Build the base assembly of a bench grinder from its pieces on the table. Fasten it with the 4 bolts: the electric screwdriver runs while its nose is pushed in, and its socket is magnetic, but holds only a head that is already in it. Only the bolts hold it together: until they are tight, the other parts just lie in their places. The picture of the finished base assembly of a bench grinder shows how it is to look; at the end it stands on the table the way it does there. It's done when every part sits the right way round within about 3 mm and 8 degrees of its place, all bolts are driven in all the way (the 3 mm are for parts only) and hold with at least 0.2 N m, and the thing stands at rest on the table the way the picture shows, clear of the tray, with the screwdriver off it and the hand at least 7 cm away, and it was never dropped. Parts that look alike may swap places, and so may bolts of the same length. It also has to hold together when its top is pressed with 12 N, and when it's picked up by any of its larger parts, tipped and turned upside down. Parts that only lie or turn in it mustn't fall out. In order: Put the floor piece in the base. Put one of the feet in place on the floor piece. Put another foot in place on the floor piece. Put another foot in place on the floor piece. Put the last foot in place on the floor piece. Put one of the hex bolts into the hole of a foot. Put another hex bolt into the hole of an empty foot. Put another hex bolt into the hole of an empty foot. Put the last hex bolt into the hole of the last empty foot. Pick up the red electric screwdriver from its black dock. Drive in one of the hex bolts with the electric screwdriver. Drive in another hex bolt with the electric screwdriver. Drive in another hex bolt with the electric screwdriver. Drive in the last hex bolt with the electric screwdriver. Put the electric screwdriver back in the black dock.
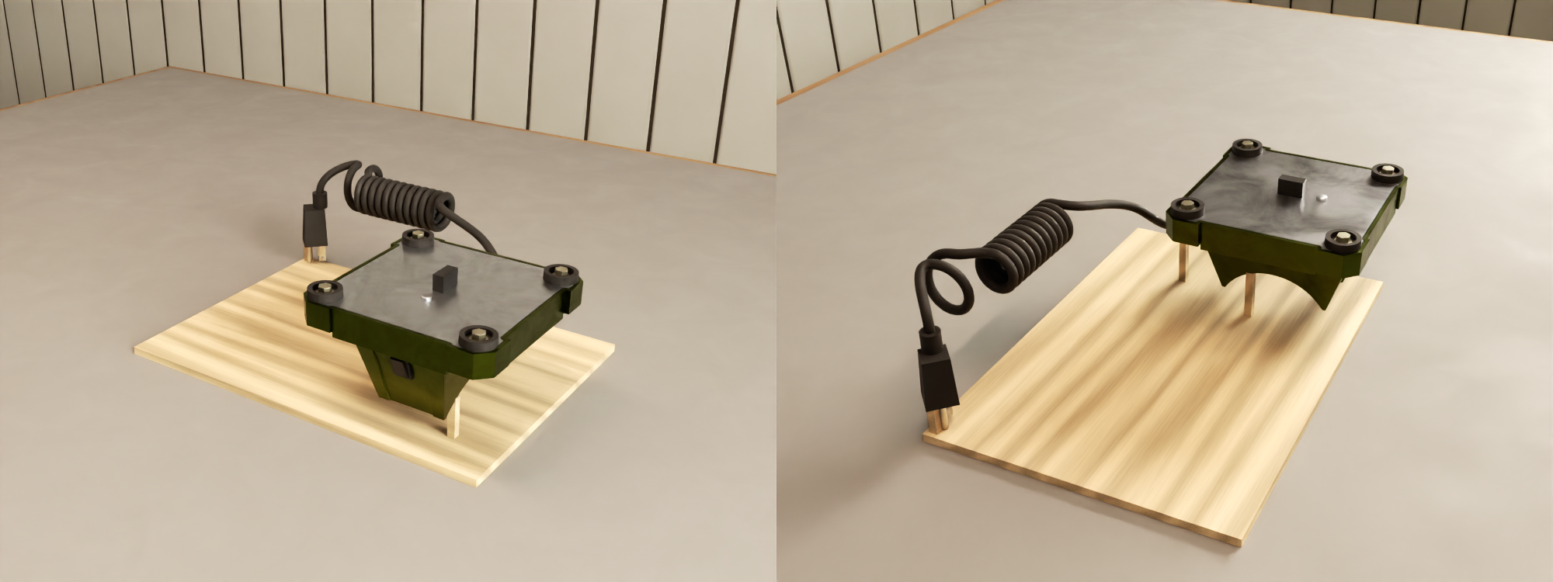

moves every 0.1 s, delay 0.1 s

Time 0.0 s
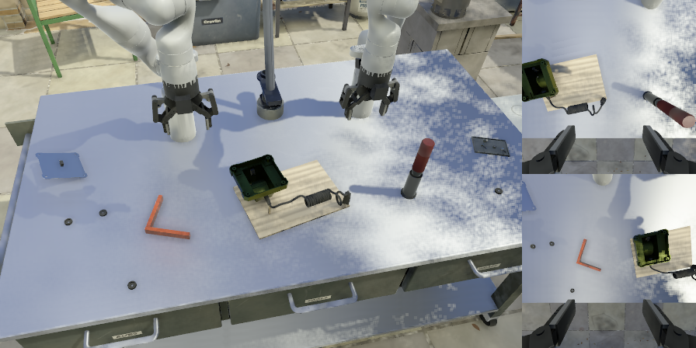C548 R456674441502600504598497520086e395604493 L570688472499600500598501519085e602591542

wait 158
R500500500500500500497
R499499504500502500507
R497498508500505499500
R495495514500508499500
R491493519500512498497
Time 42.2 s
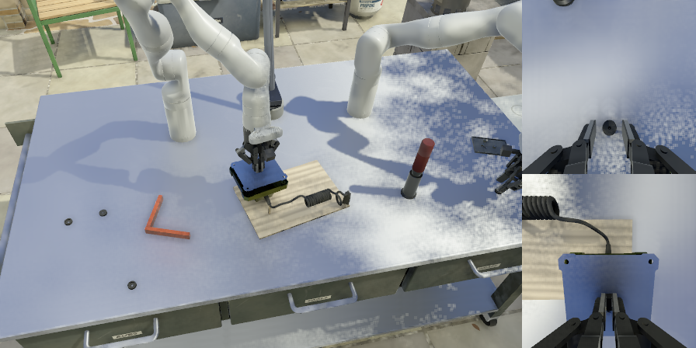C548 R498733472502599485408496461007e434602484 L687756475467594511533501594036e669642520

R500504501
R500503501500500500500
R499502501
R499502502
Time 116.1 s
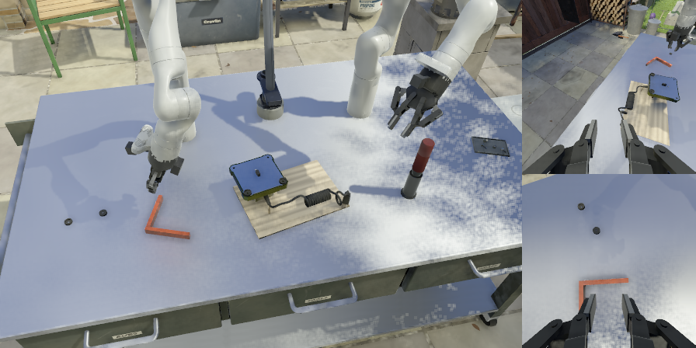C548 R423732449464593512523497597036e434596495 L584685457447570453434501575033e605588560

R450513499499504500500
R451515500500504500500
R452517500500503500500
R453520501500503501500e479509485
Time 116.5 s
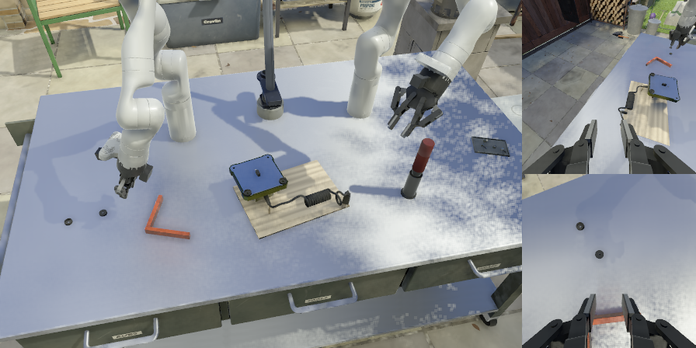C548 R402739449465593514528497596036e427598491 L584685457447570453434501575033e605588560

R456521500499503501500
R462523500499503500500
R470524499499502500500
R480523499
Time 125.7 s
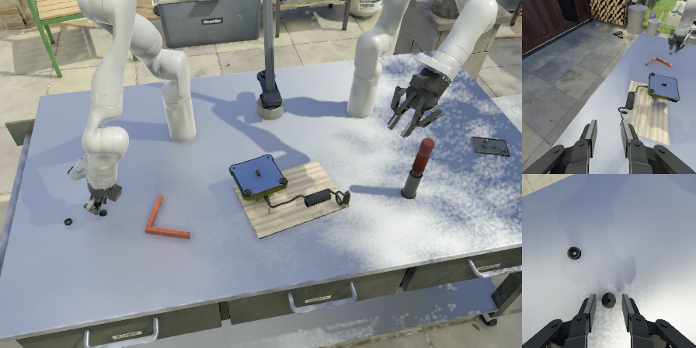C548 R382757449465592515533497594036e417609475 L584685457447571453434501575033e605588560

R500510500
R499509501
R499507500
R500504500
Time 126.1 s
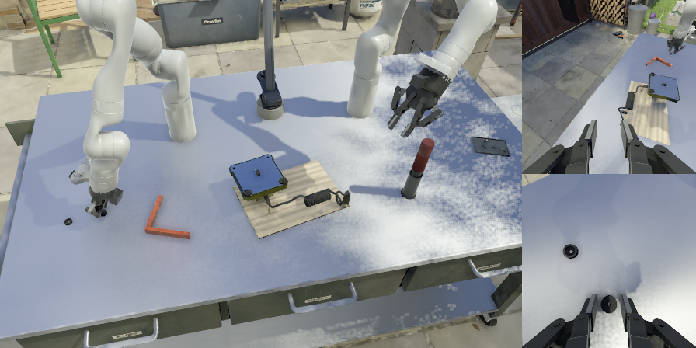C548 R382761449465592515533497594032e418612472 L584685457447571453434501575033e605588560

hold
R500500499
R500500499500500500485
hold
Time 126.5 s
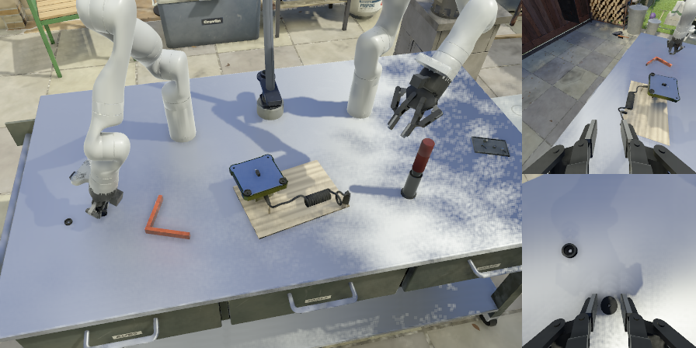C548 R382762449465592515533497594032e418612472 L584685457447571453434501575033e605588560

hold
hold
hold
R500500500500500500492
hold
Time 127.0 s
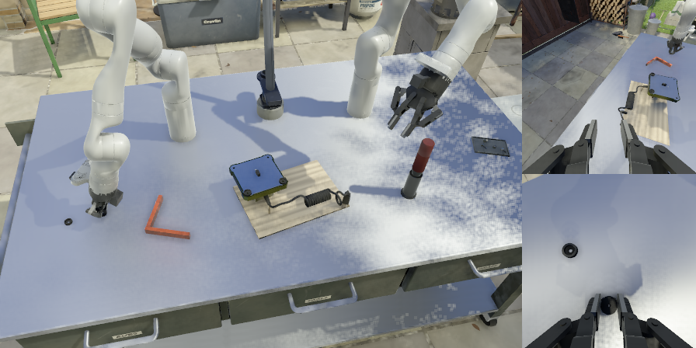C548 R382762449465592515533497594023e418612472 L584685457447571453434501575033e605588560

hold
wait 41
R500497501 L499499500501500502500
R500493501 L497498499502499503500
R502485501499500499500 L494497498503498506500
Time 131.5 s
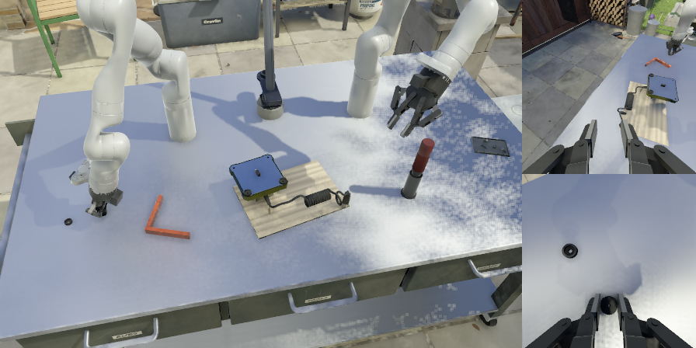C548 R382760449465592515533497594022e418611473 L584684457446570453434498575033e606588559

R504479501499499498500e494484521 L489495498505498510500
R510472499498498497500 L487495498506498513500
R517469499497496495500 L485495496507497515500
R526466498494494492500 L484495496507496516500
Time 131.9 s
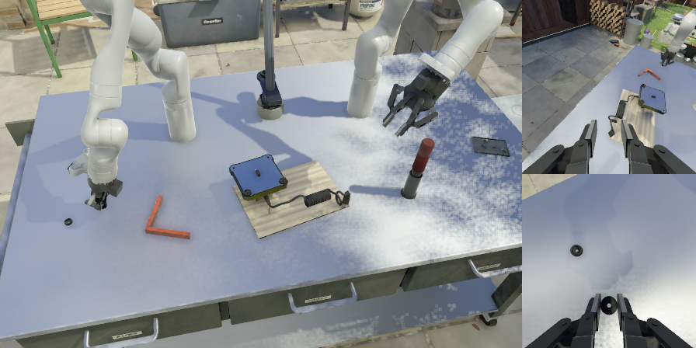C548 R387749449468594510529499596022e417603485 L578682456436564457433481571033e610589555

R532466498493493490500 L482495496507497517500
R538465496492492488500 L482495496507497517500
R541465496492492487500 L484496495507496517500
R543467497492492486500 L483496496507496518500
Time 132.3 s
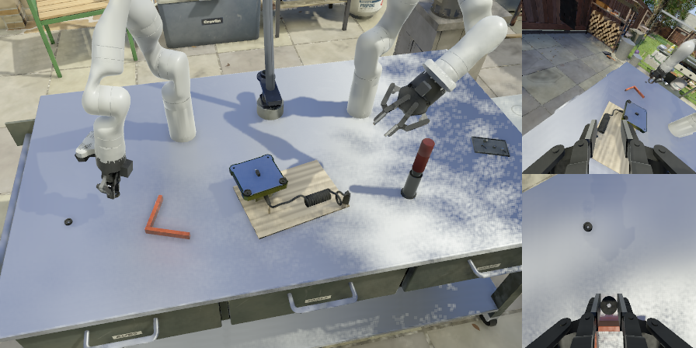C548 R402734447483598497519507598022e416593506 L570679455424551460437457565033e616592548

R544470497493492486500 L484497496506496518500
R545472496493491486500 L484497496506497517500
R545472497493491485500e499494531 L483497496506497517500
R546473498494491485500 L483498495506496518500
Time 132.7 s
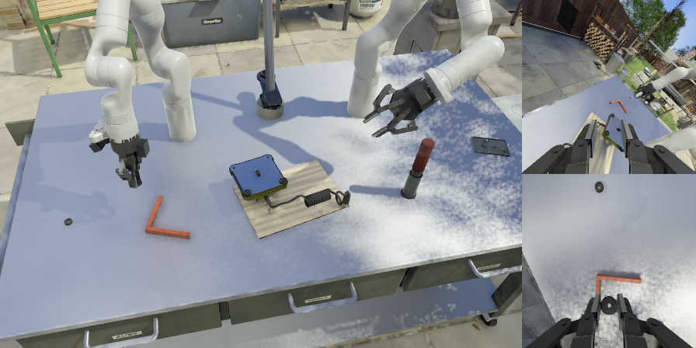C548 R422721447502599485509514599022e417589521 L563677453415535460447436556033e622596541

R546473497494491485500 L483499496505496518500
R547474496495491485500 L484499496505496517500
R547474495495491484500 L483499496505497517500e522517480
R548475496496491484500 L483500496505497518500
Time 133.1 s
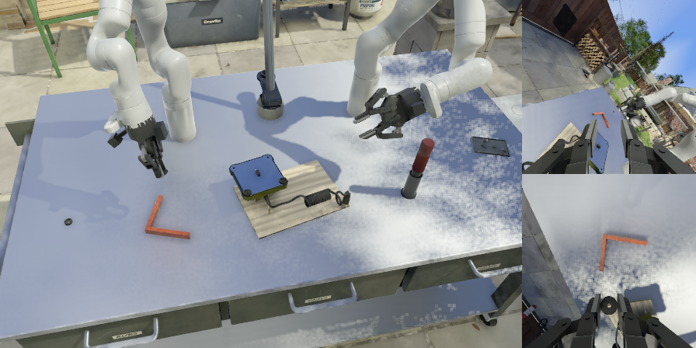C548 R442709446524595480500521598022e419587529 L556675451411516457463421548033e630602533

R548475497496491484500 L483501496504496518500
R548475498496491484500 L483502496504496517500
R548475498496492484500 L483503496504496517500
R549476498497492484500 L483503496503497514500
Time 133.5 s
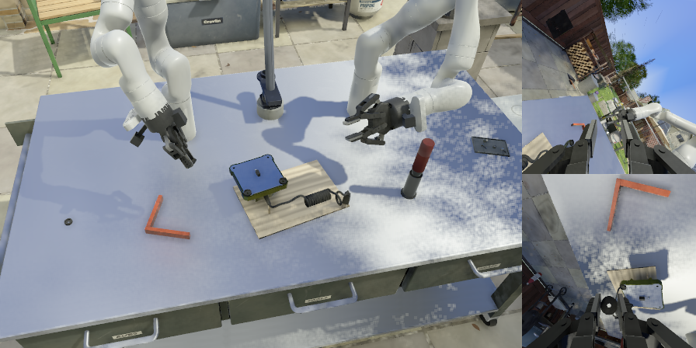C548 R462697445546586479493528596022e420587531 L549675448412496453482411541033e638612522

R550477497498491483500e484503486 L483503495502498511500
R550479496499491483500 L483501495502498507500
R550481496499491484500 L483501497501499504500
R551482497499491484500 L486499498
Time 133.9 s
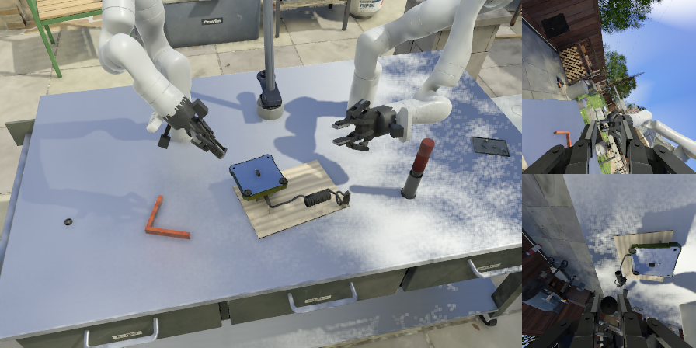C548 R483687445566573484487532594022e414589523 L542675447414487451492408538033e639618513

R551482497499492484500 L491500498
R551483497500492484500 L495500499
R551486498501491484500e476518455
R550489498501492484500
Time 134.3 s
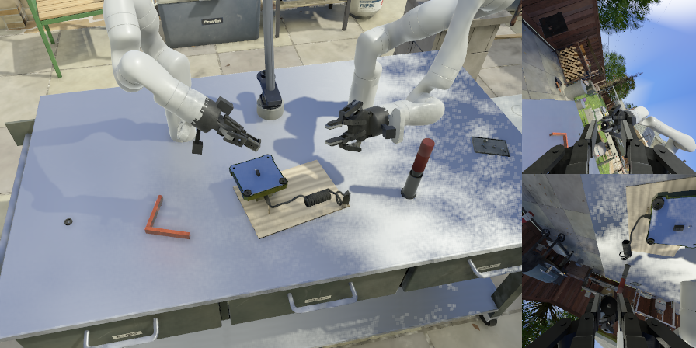C548 R504680444582557494482535592022e406594508 L539675446414487451492408538033e638619512

R549491498501492484500 L500500500
R547493499502493486500
R543494499502494489500
R536497501501496493500
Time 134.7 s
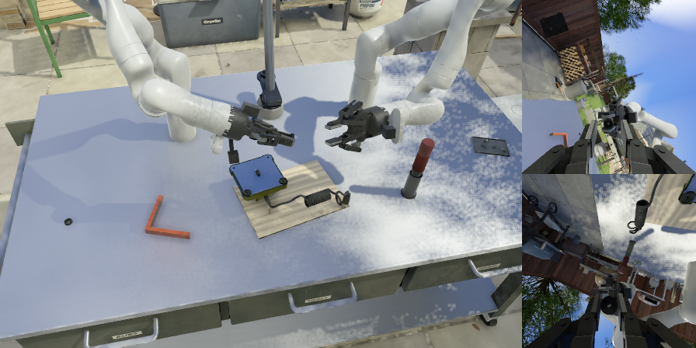C548 R523676444592540505479537591022e402604488 L539675446414487451492408538033e638619512

R528499502501498495500
R519501502
R511501500
R506500500
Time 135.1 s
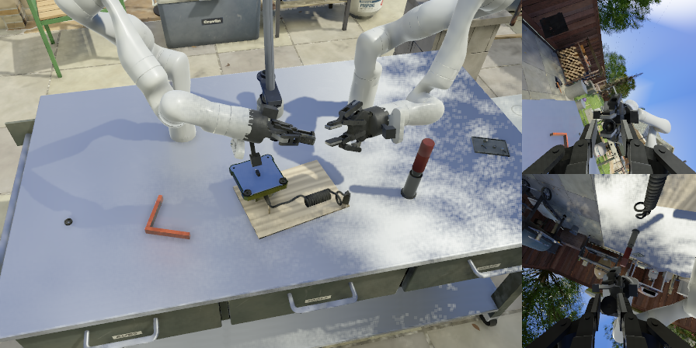C548 R532675445593536507479537590022e404608481 L539675446414487451492408538033e638619512

hold
hold
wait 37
L499500500
L497500500
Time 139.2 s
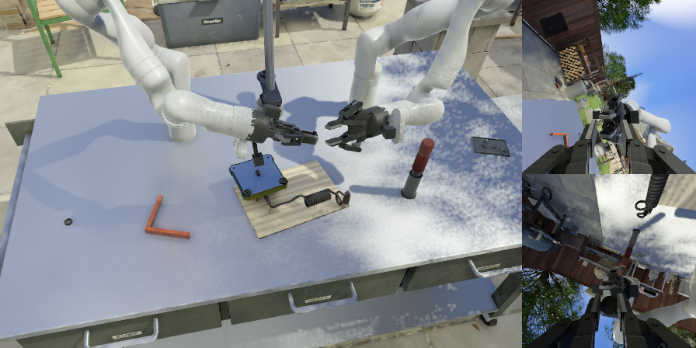C548 R532675445593536507479537590022e404608481 L539675446414487451492408538033e638619512

L493500499
L490499499
L489499498
L490500498
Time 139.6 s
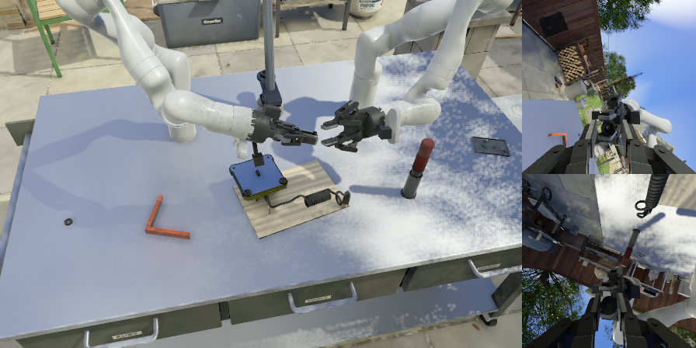C548 R532675445593536507479537590022e404608481 L536675446414487451492408538033e636619510

L493500498
L496500499
L498500500
hold
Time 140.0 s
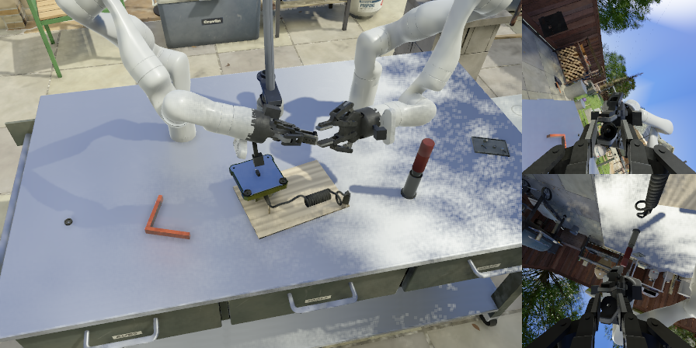C548 R532675445593536507479537590022e404608481 L533675445414487451492408538033e634619509

hold
L500500500500500500484
hold
hold
hold
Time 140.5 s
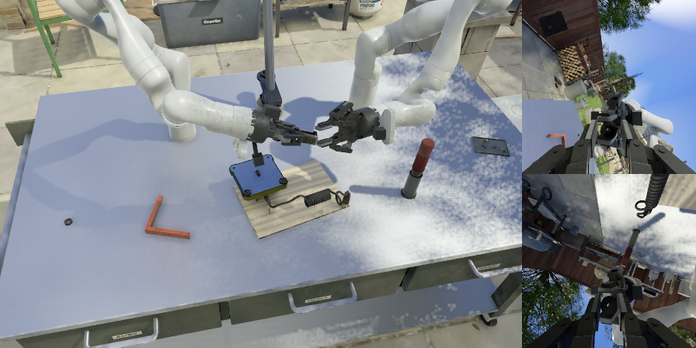C548 R532675445593536507479537590023e404608481 L533676445414487451492408538022e634619509

hold
hold
L500500500500500501493
L500500500500500501504
hold
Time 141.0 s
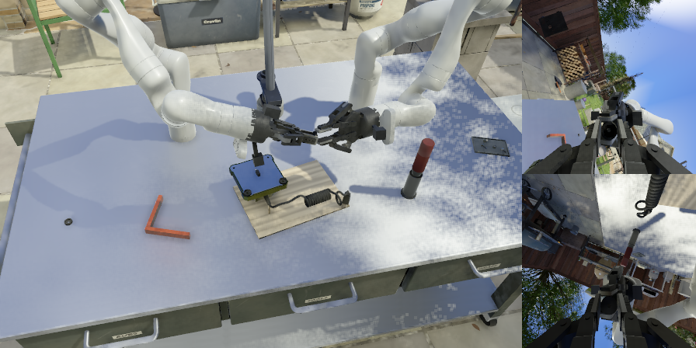C548 R532675445593536507479537590022e404608481 L533676445414487451492408538022e635619509

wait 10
R500500500500500500515
R500500500500500500511
hold
hold
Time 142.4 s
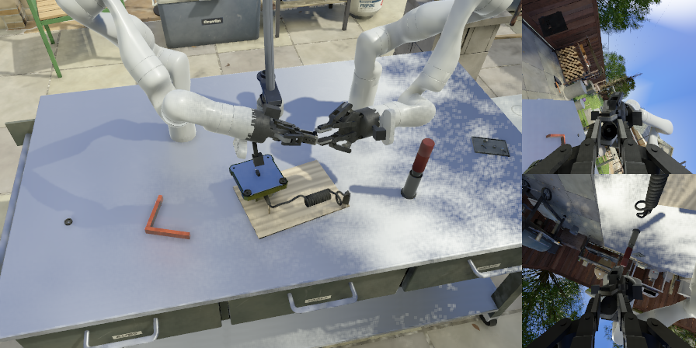C548 R532675445593536507479537590032e404608481 L533675445414487451492408538022e635619508

hold
hold
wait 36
R499500500500500500503
R496500499 L503500501500500499500
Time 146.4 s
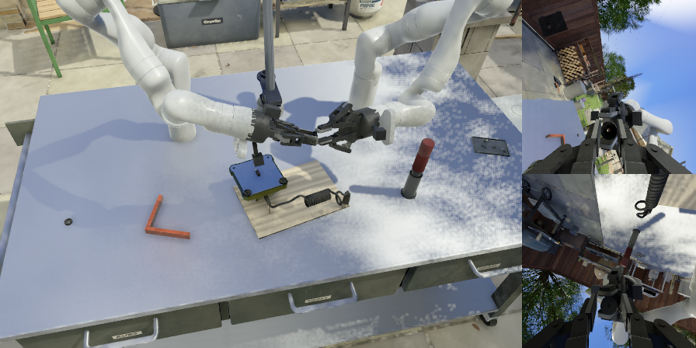C548 R532675445593536507479537590034e404608481 L533676445414487451492408538022e635620508

R492501498 L505500502
R485500497e490501503 L506501505501501497500
R477500496499499501500 L503503509501503494500
R467499495499497503500 L498506512501506491500
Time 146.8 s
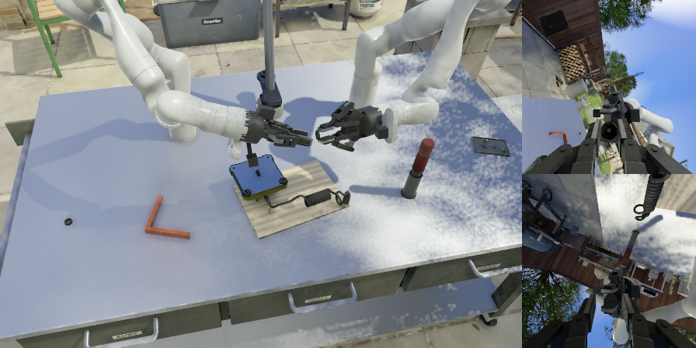C548 R526675444593536507479538590037e401608483 L535676447413491452489408538022e635616512

R460499496498494506500 L493510515502508488500
R452501497497491509500 L488512517502509485500
R448502499497488511500 L485513518501509483500
R445505500496487513500 L484514518501509483500
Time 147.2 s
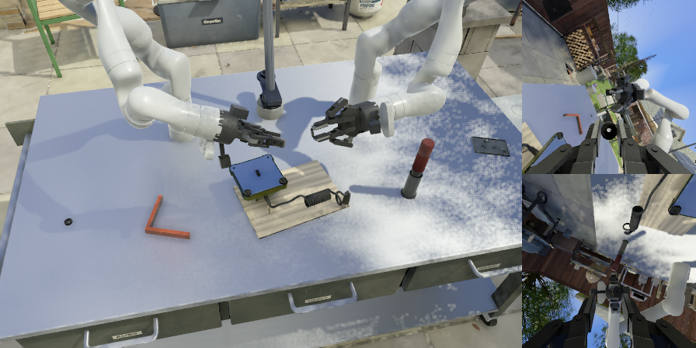C548 R507676443587547515465538586037e399604490 L530682455408510463475411538022e628608519

R445508500495487514500 L484515517501510483500
R445511500495486514500 L485515517500510483500
R446513500495486513500e495504496 L485515516499510483500
R446515501494486513500 L486516515498509483500
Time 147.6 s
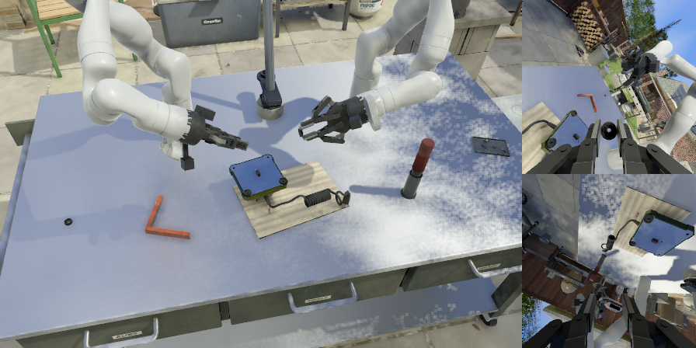C548 R484680444573564525443535574037e398604492 L524689462408532476461419543022e618601525

R446515501493486513500 L486517515498509483500
R446516500492486512500 L486517515498509483500
R446518499491486512500 L485517516497510483500
R447519499491486512500 L487518515496510483500
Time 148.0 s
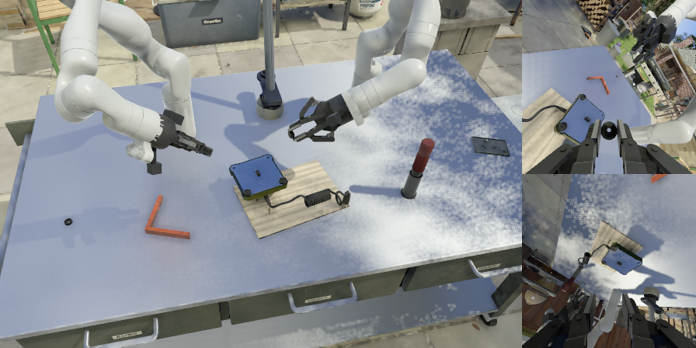C548 R461688445556578529425532558037e397604492 L518697469416553487449432552022e608597528

R448520499491486511500e494500503 L488518514495509483500
R448521500490487511500 L487518513495509483500
R448522500489487510500 L486519514495509484500
R448522500489486510500 L488519513494509484500
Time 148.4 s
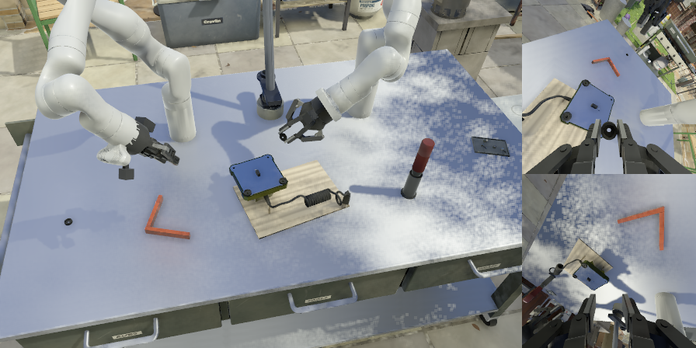C548 R439697446538589525411527538037e394603495 L513706476429570493443449564022e599595531

R448524501489487509500 L489518514493510484500
R449524500488487509500e491496516 L489518513492510484500
R449524499487487508500 L488519512492509485500
R451525498487487507500 L488520512492509485500
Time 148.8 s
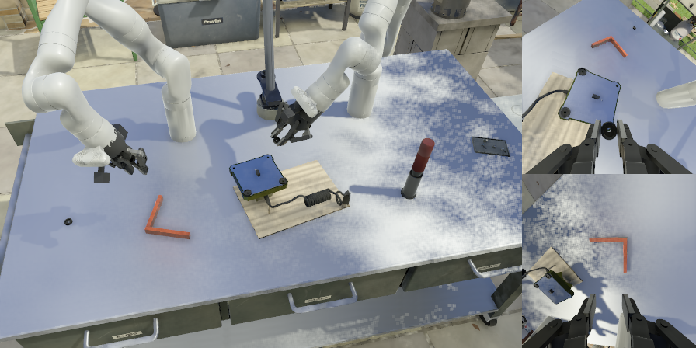C548 R417708446523596516403521516037e390603500 L509715481445583494444469577022e588594532

R450526499487487507500 L489520513491509485500
R451526499486487506500 L490521513491509486500
R452526499486487505500e483500521 L491521512491508487500
R454527500486488505500 L493522510492507489500
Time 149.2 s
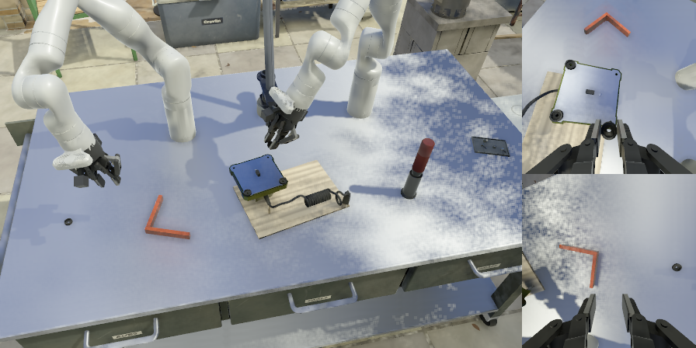C548 R395720446514599501401514493037e384602508 L505724486461592489451489587022e576594535

R456529500486488504500 L495523508493506491500
R456529500485488503500 L497523506496504494500
R455531500485487502500e464516523 L498520504498502497500
R456532498485487502500 L500514501
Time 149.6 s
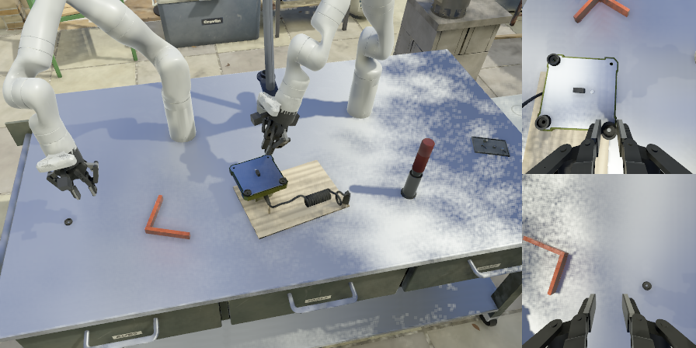C548 R375734446511598483404506473037e372607516 L503734488469594485456500590022e567597534

R459534498486488501500 L501509500
R466533499488490501500
R474532499490493500500 L501502501500500500500
R485528498493495500500
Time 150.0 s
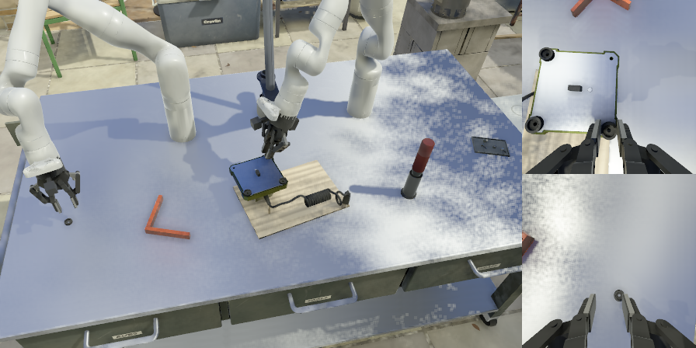C548 R360748445514594468409500458037e356619524 L504736488469594485456500590022e566597533

R491524499496498500500
R498516498
R499510500
R501504499
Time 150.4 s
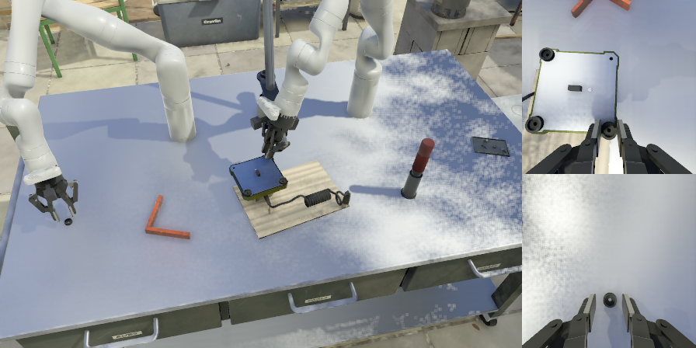C548 R358756445515593465410498456037e351625524 L504736489469594485456500590022e566597533

hold
hold
hold
hold
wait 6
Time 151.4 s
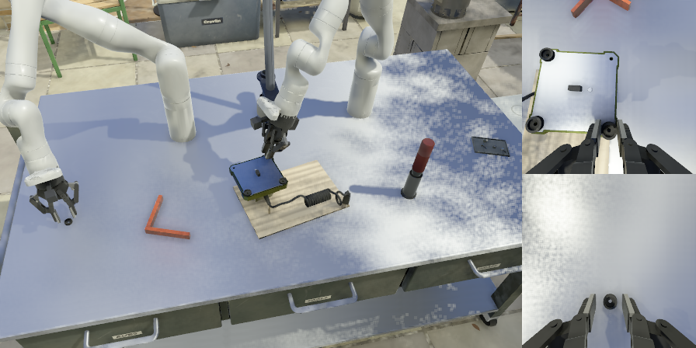C548 R358756445515593465410498457037e351625523 L504736489469594485456500590022e566597533

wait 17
L500501499
L499502499
L499503499
L500503499
L500503499
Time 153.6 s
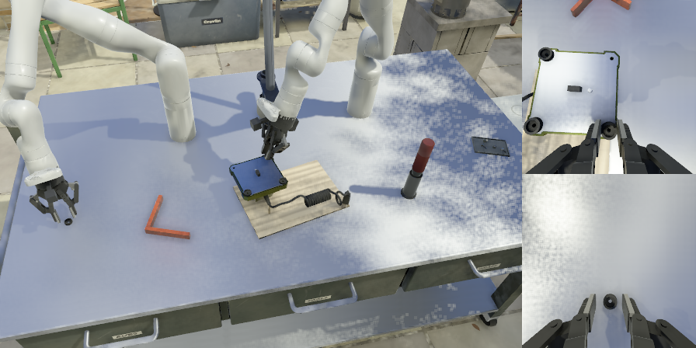C548 R358756445515593465410498457037e351625523 L503737488469594485456500590022e566598532

L500503500
hold
hold
hold
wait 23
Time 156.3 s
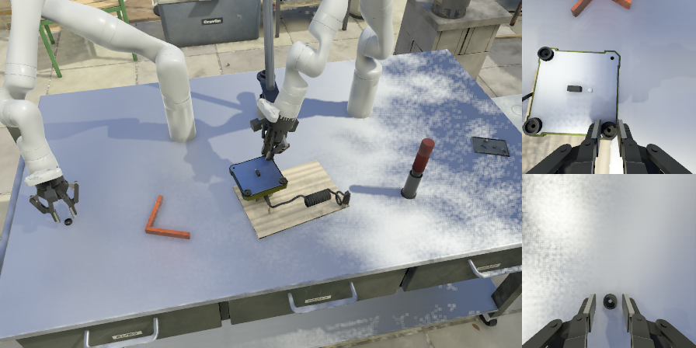C548 R358756445515593465410498457037e351625523 L503737488469594485456500590022e566598532

hold
L500502500500500500514
L500502500500500500509
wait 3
L500500500
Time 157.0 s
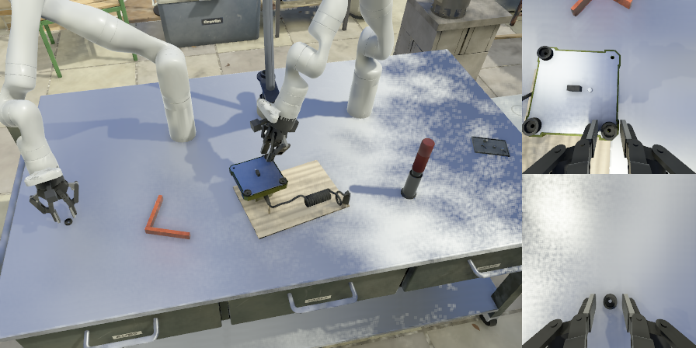C548 R358756445515593465410498457037e351625523 L503738488469594485456500590031e566598531

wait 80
R500501500
R499503500
R499506500500499500496
R499509500
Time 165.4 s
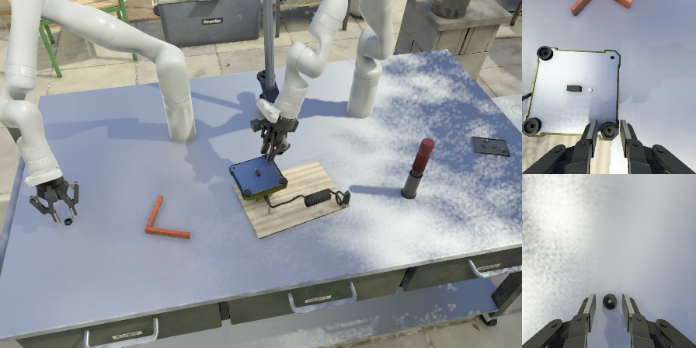C548 R358758445515593465410498456037e350626523 L503738488469594485456500590031e566598531

R499510501
R500508501
R500506500
hold
